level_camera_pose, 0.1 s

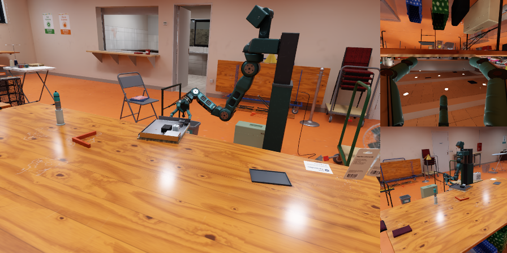R -50 445 1462, -18 30 -94, 82 -48 -31, 119, tips 0 -68 153, 58 34 153, -59 34 152. Base. Camera 494, 2 34 94, 100 -5 0
R487611616482530406582452469119t500500500i500500500m500500500 B500500500

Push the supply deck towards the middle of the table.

R487610612483544412581455462119
